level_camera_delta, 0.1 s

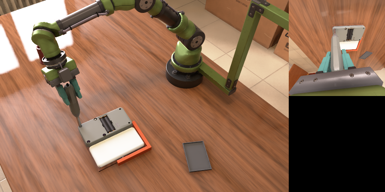R -232 704 600, 23 94 -26, 78 -1 63, 34. Camera 912, 0 76 65, 100 0 0

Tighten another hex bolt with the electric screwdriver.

R503500499499500500490
